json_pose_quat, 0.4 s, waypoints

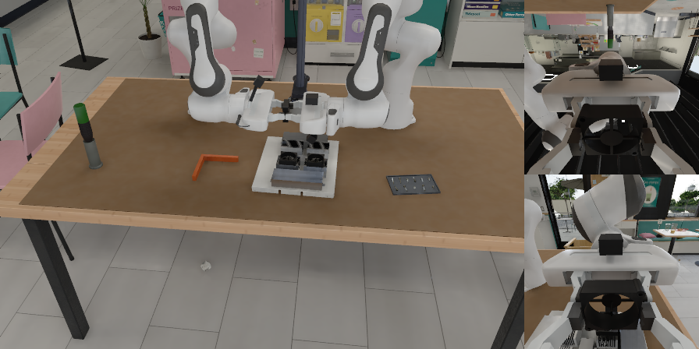R 471 -24 249, 1 100 1, 100 -1 -1, 52. L 471 2 249, 0 -100 -1, 100 0 0, 53. Camera 1746 107 939, -80 -12 -59, -13 99 -3
{"right": {"position": [0.471, -0.024, 0.249], "rotation": [0.500, -0.502, -0.494, -0.503], "gripper": 0.052}, "left": {"position": [0.471, 0.002, 0.249], "rotation": [0.498, 0.501, 0.502, -0.499], "gripper": 0.053}}

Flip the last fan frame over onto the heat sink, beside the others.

{"right": {"rotation": [0.500, -0.503, -0.494, -0.504], "gripper": 0.045}, "left": {"position": [0.470, 0.002, 0.249], "gripper": 0.072}}
